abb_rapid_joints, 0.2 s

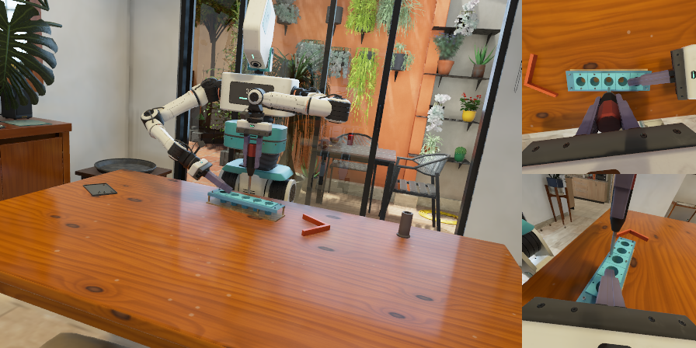R joints 50 41 -82 98 -62 41 -77, 364 28 65, -15 86 -49, 99 17 0, 0. L joints 87 36 -86 122 -90 94 87, 351 110 182, -1 1 -100, 2 -100 -1, 34. Torso joints 371. Base. Camera 1725 634 500, -92 -32 -23, -35 93 10
T_ROB_R: MoveAbsJ [49.8,41.3,-82.3,98.0,-61.7,40.8,-77.2], vmax, fine, tool0;
T_ROB_R: g_MoveTo 0.0;
T_ROB_L: MoveAbsJ [87.2,35.6,-86.0,121.6,-90.0,93.5,87.4], vmax, fine, tool0;
T_ROB_L: g_MoveTo 34.3;
Set_torso [370.6];
Set_base [0.0,0.0,0.0];

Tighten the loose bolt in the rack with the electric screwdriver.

T_ROB_R: MoveAbsJ [49.8,41.1,-82.6,97.7,-62.1,40.7,-77.0], vmax, fine, tool0;
T_ROB_R: g_MoveTo 1.0;
T_ROB_L: MoveAbsJ [87.6,34.6,-85.6,117.3,-89.8,93.9,84.2], vmax, fine, tool0;
T_ROB_L: g_MoveTo 0.0;
